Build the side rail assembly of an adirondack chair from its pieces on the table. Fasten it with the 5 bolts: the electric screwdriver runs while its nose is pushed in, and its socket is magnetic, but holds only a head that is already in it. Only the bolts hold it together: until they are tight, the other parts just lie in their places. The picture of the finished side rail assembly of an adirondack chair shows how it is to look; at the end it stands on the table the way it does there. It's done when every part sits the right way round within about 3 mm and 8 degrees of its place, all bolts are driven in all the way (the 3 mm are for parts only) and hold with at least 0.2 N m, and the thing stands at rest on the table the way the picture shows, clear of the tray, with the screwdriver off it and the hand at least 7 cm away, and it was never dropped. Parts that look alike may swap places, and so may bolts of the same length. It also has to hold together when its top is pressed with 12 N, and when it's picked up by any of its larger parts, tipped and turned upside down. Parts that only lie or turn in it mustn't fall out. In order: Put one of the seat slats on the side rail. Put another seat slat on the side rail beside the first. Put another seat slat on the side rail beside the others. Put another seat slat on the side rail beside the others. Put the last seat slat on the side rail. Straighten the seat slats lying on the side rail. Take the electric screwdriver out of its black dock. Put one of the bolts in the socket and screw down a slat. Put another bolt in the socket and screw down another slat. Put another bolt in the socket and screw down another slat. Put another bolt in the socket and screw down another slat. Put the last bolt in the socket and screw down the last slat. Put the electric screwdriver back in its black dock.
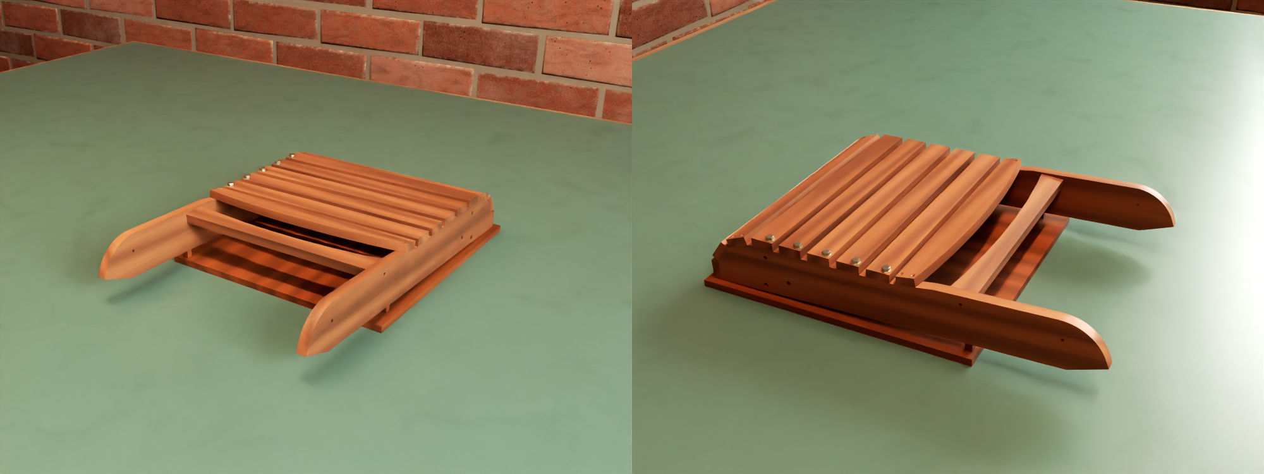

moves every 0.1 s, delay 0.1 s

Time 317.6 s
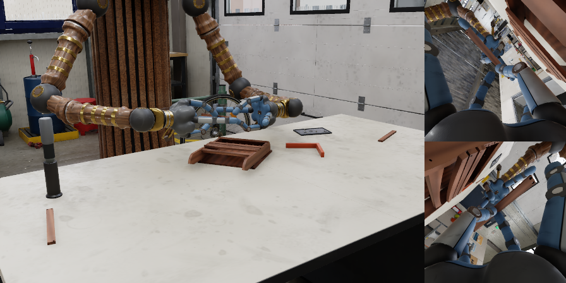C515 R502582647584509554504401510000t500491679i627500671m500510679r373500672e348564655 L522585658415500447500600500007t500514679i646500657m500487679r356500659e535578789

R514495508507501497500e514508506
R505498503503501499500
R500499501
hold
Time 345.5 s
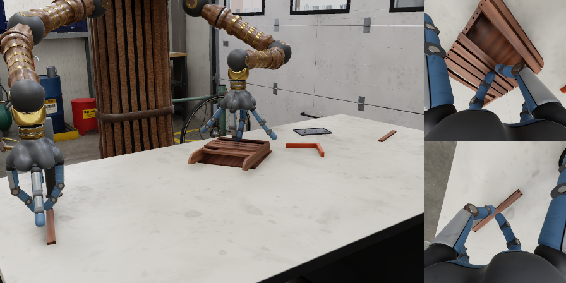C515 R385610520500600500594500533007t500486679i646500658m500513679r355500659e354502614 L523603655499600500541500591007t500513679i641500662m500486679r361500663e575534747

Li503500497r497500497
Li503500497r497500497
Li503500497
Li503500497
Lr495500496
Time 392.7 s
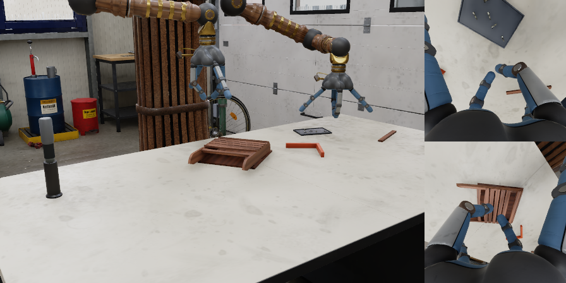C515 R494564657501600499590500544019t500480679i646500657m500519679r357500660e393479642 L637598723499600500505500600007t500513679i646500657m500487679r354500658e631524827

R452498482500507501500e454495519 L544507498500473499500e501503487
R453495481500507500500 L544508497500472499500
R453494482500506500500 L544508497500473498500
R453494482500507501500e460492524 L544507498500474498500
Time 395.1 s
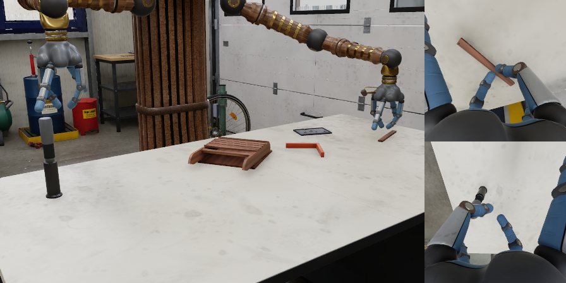C515 R387555582500600501599500483019t500480679i646500657m500519679r357500660e343473675 L688610718500600500423500563007t500513679i646500657m500487679r354500658e631523804

R477497474498503501500
R484495481498502501500
R492499491
R498500498
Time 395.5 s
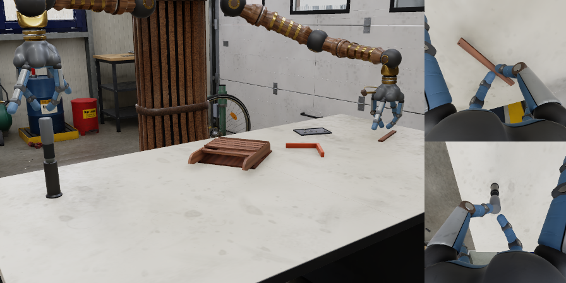C515 R376554569500600500598500478019t500480679i646500657m500519679r357500660e348475670 L688610718500600500423500563007t500513679i646500657m500487679r354500658e631525805

hold
hold
hold
hold
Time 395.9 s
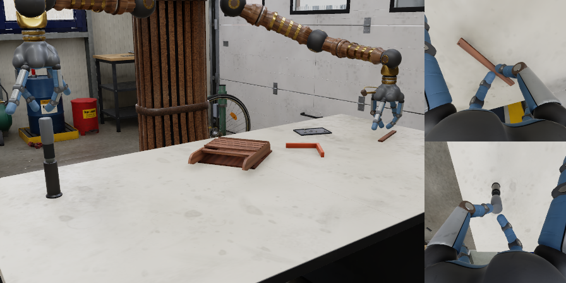C515 R376554568500600500598500478019t500480679i646500657m500519679r357500660e348475670 L688610718500600500423500563007t500513679i646500657m500487679r354500658e631525805

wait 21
L501501500
L503504498499499500500
L505509497
L506513496
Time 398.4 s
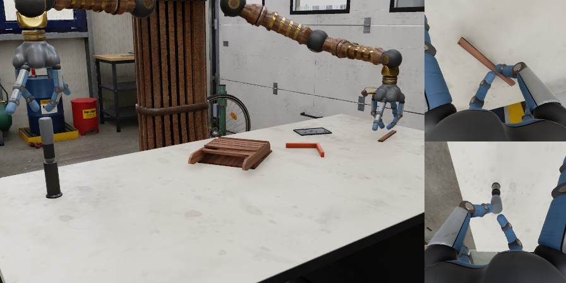C515 R376554568499600499598500478019t500480679i646500657m500519679r357500660e348475670 L688611718500600500422500563007t500513679i646500657m500487679r354500658e631525804

L505514496500500500500
L503512498
L501507500
L501502502
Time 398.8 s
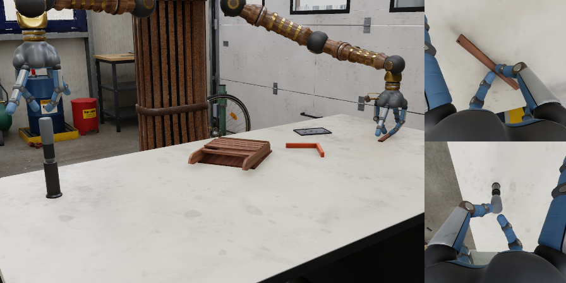C515 R376554568499600499598500478019t500480679i646500657m500519679r357500660e348475670 L691617715499600500422500562007t500513679i646500657m500487679r354500658e630526798

hold
Lt500496500
hold
Lt500495500
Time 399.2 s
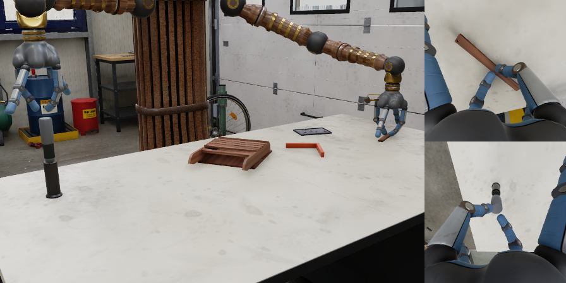C515 R376554568499600499598500478019t500480679i646500657m500519679r357500660e348475670 L691618716500600500422500562006t500512679i646500657m500487679r354500658e629526798

Lm500501500
Lt500498498i498500502m500506497r502500502
Lt500497498i495500505m500507497r507500506
L500499501i493500506m500506497
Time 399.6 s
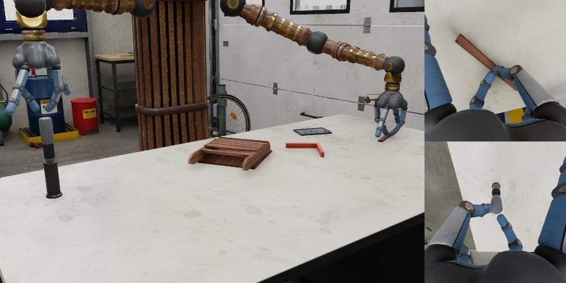C515 R376554568500600499598500478019t500480679i646500657m500519679r357500660e348475670 L691617716500600500422500562000t500508678i645500658m500488678r354500658e629526798

L499498501i492500506r507500506
L499495502i493500506r507500505
L499491502i492500506
L499486502e503492499
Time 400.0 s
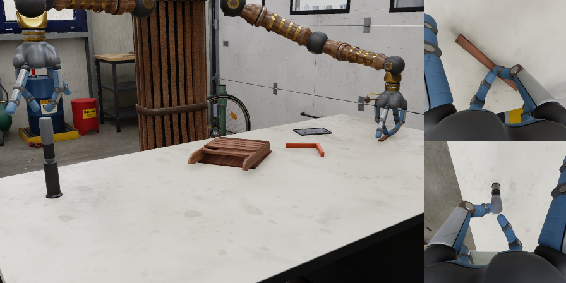C515 R376554568499600499598500478019t500480679i646500657m500519679r357500660e348475670 L691617716500600500422500562000t500508678i638500664m500489678r361500664e630526799

L499484501i499500501r505500503
L500486501r506500504
L500493501r506500504
L500497501
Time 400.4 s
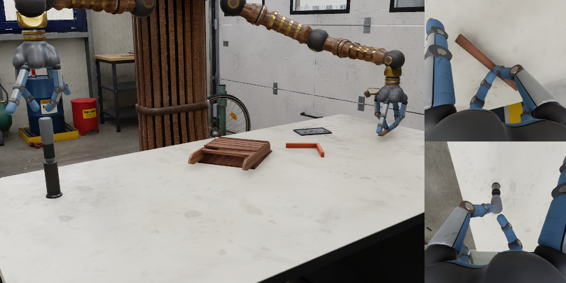C515 R376554568500600499598500478019t500480679i646500657m500519679r357500660e348475670 L690611716500600500422500562000t500508678i631500670m500489678r369500669e631523801

Lr502500501
hold
hold
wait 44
L496498501
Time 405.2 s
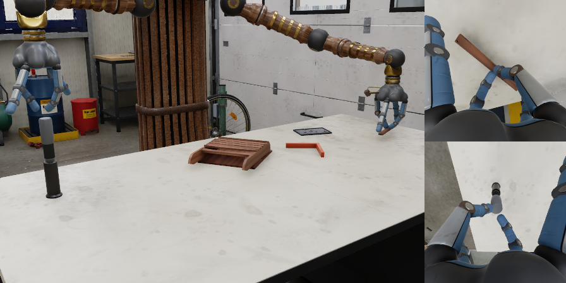C515 R376554568499600499598500478019t500480679i646500657m500519679r357500660e348475670 L690610716500600500422500562000t500508678i634500668m500489678r374500672e631523801

L488494499500501500500
L476493498500503500500
L461494497500505500500e498507516
L451496498500507501500
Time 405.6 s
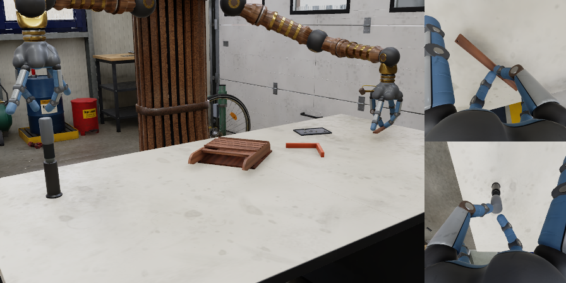C515 R376554568499600499598500478019t500480679i646500657m500519679r357500660e348475670 L685608715500600500423500564000t500508678i634500668m500489678r373500672e631524804

L449496499500509501500
L449496500500510501500e496508514
L450497499500510501500
L450497498500511501500
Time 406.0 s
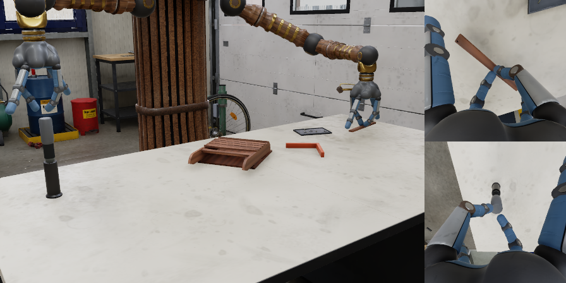C515 R376554568500600499598500478019t500480679i646500657m500519679r357500660e348475670 L660606715501600500433501575000t500508678i634500668m500489678r373500672e629529814

L449496498501512502500e497505504
L449494498501512502500
L448495499500512501500
L447496498500512501500e498504498
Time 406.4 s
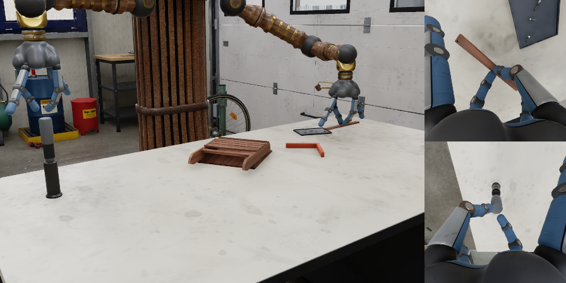C515 R376554568500600500598500478019t500480679i646500657m500519679r357500660e348475669 L637604714501600500448501585000t500508678i634500668m500489678r373500672e627532818

L449496496501513501500
L450496494501513501500
L449496490500513502500
L450496488500514501500e500501478
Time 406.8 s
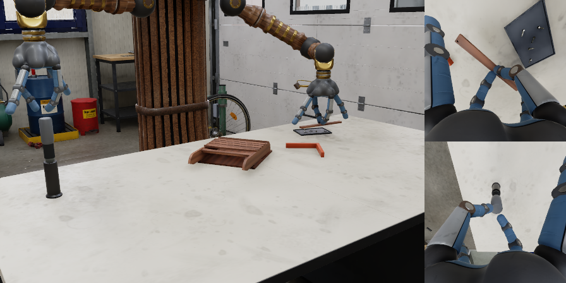C515 R376554568500600499598500478019t500480679i646500657m500519679r357500660e348475669 L614602712501600500466500594000t500508678i634500668m500489678r374500672e626534817

L451496486500514501500
L454496484500513501500
L456496482500513501500e499500465
L457496479500513501500
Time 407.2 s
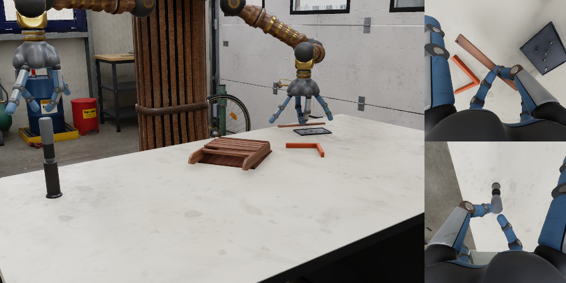C515 R376554568499600499598500478019t500480679i646500657m500519679r357500660e348475669 L592601706500600500486500599000t500508678i634500668m500489678r374500672e625535806

L457496476500513501500
L458496474500513501500
L459496474500513500500e491496455
L459496474500512500500
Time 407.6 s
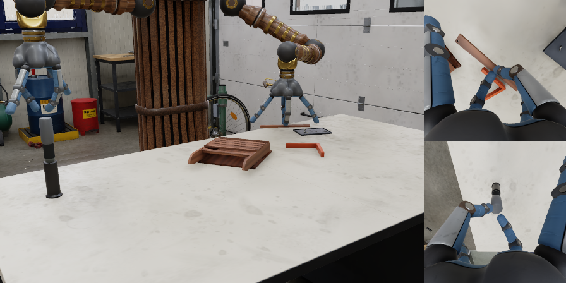C515 R376554568499600499598500478019t500480679i646500657m500519679r357500660e348475670 L575599696500600501504499600000t500508678i634500668m500489678r373500672e623535788

L459496474499511501500
L458496474499511501500e484496456
L456494474499511500500
L456494474499510500500
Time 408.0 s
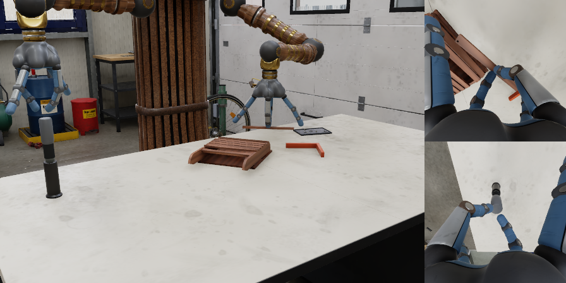C515 R376554568499600499598500478019t500480679i646500657m500519679r357500660e348475670 L553598683500600501524499597000t500508678i634500668m500489678r373500672e616533769

L457496474499509501500e476495457
L460500474499509501500
L463506477499508500500
L471510482499505500500
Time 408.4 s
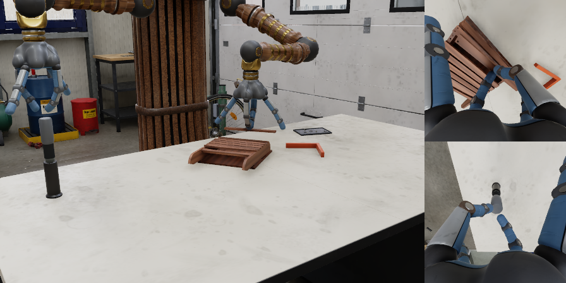C515 R376554568499600499598500478019t500480679i646500657m500519679r357500660e348474670 L534597671500600502538499593000t500508678i634500668m500489678r374500672e606531750

L484513491499502501500
L495511498499501501500
L500505501
hold
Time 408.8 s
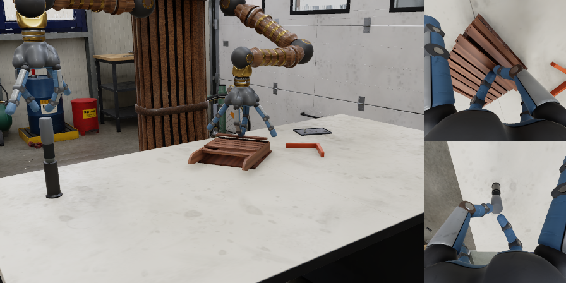C515 R376554568499600499598500478019t500480679i646500657m500519679r357500660e348474670 L527602667500600502541499591000t500508678i634500668m500489678r374500672e598532744

hold
R500499501
hold
hold
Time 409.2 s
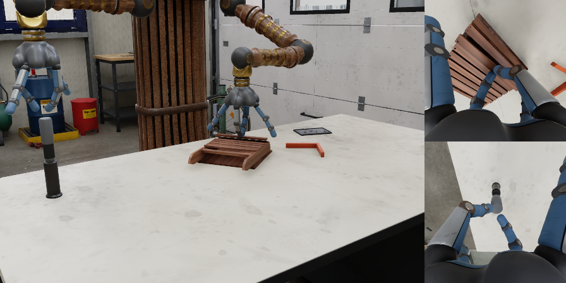C515 R376554568500600500598500478019t500480679i646500657m500519679r357500660e348474670 L527602667500600501541499591000t500508678i634500668m500489678r374500672e598533744

hold
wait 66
L500501500e499497497
L500504500
L500505500
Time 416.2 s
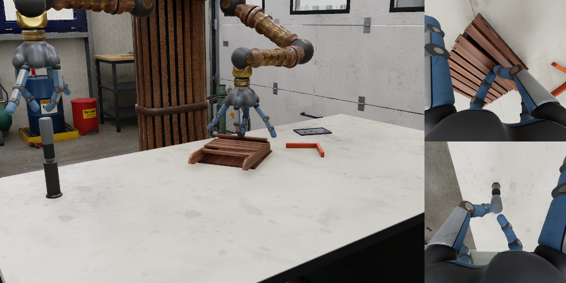C515 R376554568499600499598500478019t500480679i646500657m500519679r357500660e348474670 L527603667499600501541499591000t500508678i634500668m500489678r374500672e599532744

L499506501
L499504501
L500502502
L500501502
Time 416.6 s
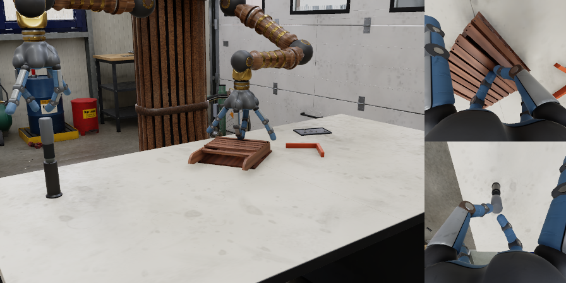C515 R376554568499600499598500478019t500480679i646500657m500519679r357500660e348474670 L527605667500600501541499591000t500508678i634500668m500489678r374500672e598533743

L500502502t500497498
Lt500498499i503500498m500504498r497500498
L500501502t500502499i505500496m500501499r489500493
Lt500505500i509500492m500498500r484500489
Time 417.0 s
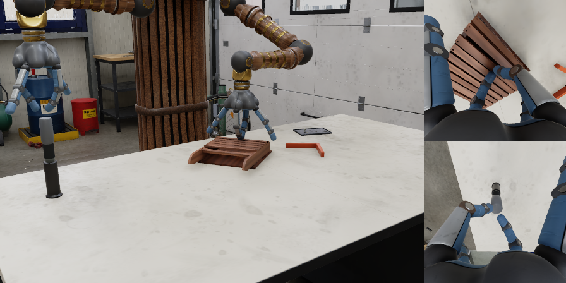C515 R376554568500600499598500478019t500480679i646500657m500519679r357500660e348474670 L527605667500600501541499591000t500508678i635500667m500489678r372500671e598533744

Lt500505501i510500491m500498501r485500488
Lt500505502m500497501r491500492
Lt500505502
Lt500504502m500497502
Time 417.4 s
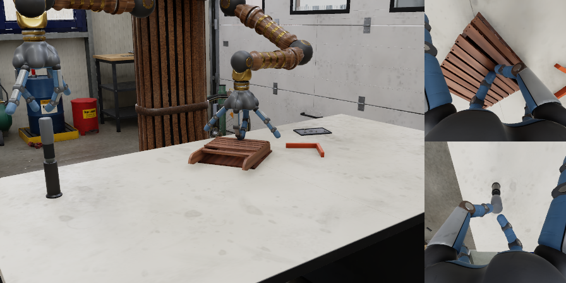C515 R376554568500600499598500478019t500480679i646500657m500519679r357500660e348474670 L527606667500600501541499591005t500513678i645500658m500488678r356500659e598533744

hold
L500497500
L501493500t500500501m500498501
L501493500t500499499
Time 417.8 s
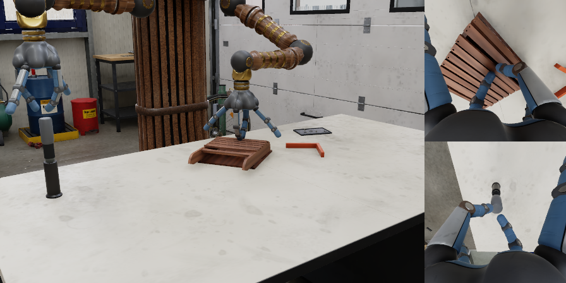C515 R376554568499600499598500478019t500480679i646500657m500519679r357500660e348474670 L527605667499600501541499591009t500515680i646500657m500486680r355500658e598533744

Lt500498499m500500499
Lm500501499
L500499502
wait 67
L501497502
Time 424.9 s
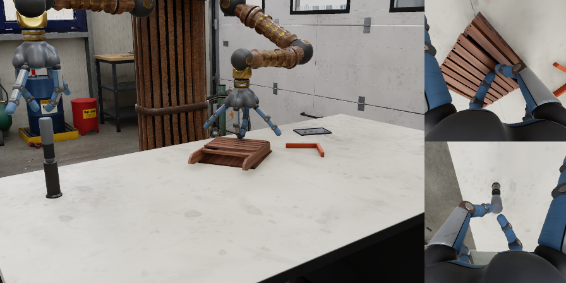C515 R376554568499600499598500478019t500480679i646500657m500519679r357500660e348474670 L527604667499600501541499591007t500513679i646500657m500486679r355500657e598533743

L502493505499500500500
L503490508
L504491511499500500500
L504494511
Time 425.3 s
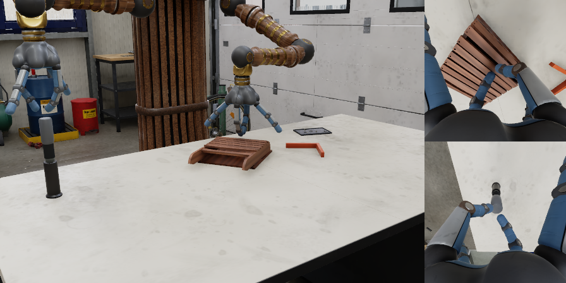C515 R376554568500600500598500478019t500480679i646500657m500519679r357500660e348474670 L528601668500600500541500591007t500513679i646500657m500486679r354500657e600532745

L502497507
hold
hold
hold
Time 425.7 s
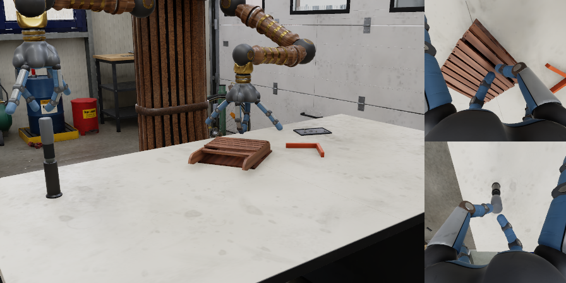C515 R376554568500600499598500478019t500480679i646500657m500519679r357500660e348474670 L529600671499600500541501591007t500513679i646500657m500486679r354500657e601532747

hold
hold
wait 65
L500501500
L498504496
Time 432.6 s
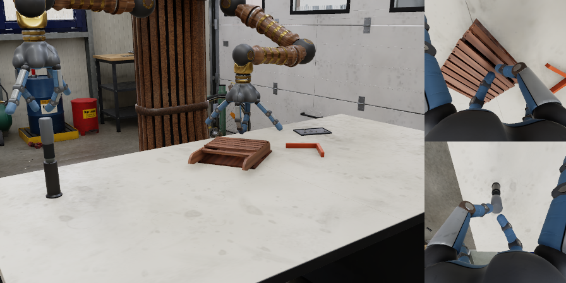C515 R376554568499600499598500478019t500480679i646500657m500519679r357500660e348474670 L529600671500600500541500591007t500513679i646500657m500486679r354500657e601532747

L497507493
L497509491e493498491
L497509493
L499506497
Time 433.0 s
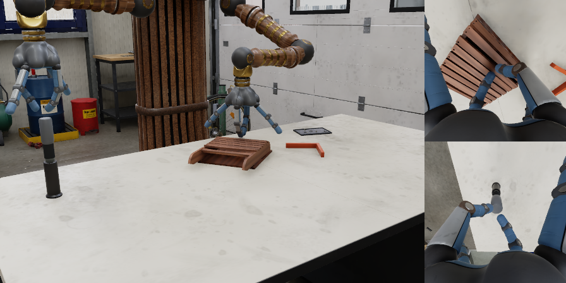C515 R376554568499600499598500478019t500480679i646500657m500519679r357500660e348474670 L528603668499600500541500591007t500513679i646500657m500486679r354500657e599532744

L500503500
L500502501
L500502502
hold
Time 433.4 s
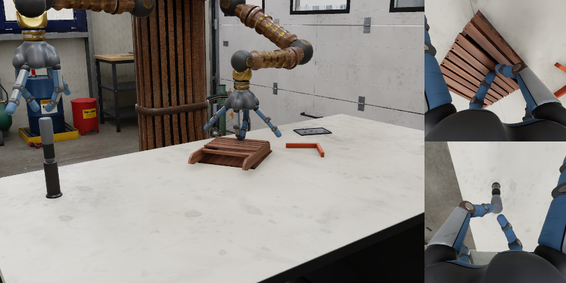C515 R376554568499600499598500478019t500480679i646500657m500519679r357500660e348474670 L527605666500600500541500591007t500513679i646500657m500487679r354500657e598533744

L501501501
Lt500498500m501500501
Lt500495500m500503501
Lt500495500m500503501
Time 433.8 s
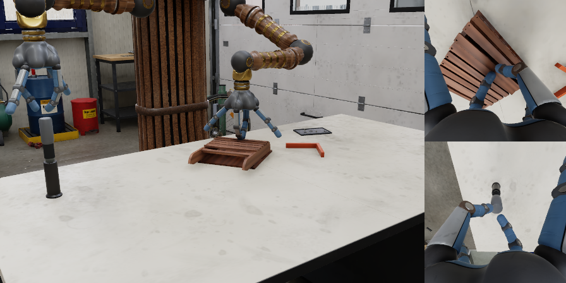C515 R376554568500600499598500478019t500480679i646500657m500519679r357500660e348474670 L527606667499600500541500591005t500513679i646500657m500488678r354500657e598533744

L500501501t500494499m500504500
Lt500499499m500503499
L500503502t500494497i496500504m500507496r503500503
L500501502i494500505r506500505
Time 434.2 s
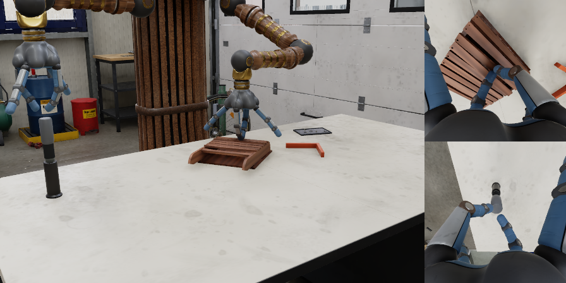C515 R376554568500600499598500478019t500480679i646500657m500519679r357500660e348474670 L527605666500600500541501591000t500508679i646500657m500491679r354500657e598533744

L500499502i492500506r508500506
L500497501i492500506r508500506
L500496501i492500506r507500505
L500495502r506500504
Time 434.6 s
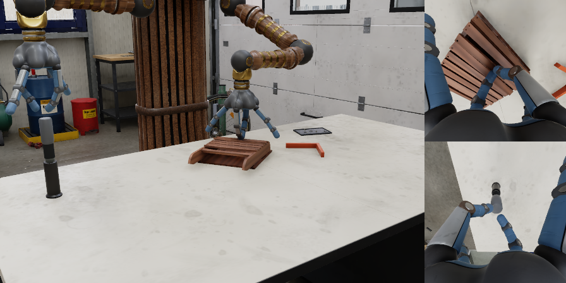C515 R376554568499600499598500478019t500480679i646500657m500519679r357500660e348474670 L527605667500600500541500591000t500507678i638500664m500492678r362500664e598533744

L501495503i493500505r506500504
L502496503i493500504r505500504
Lr504500503
Li497500502r504500503
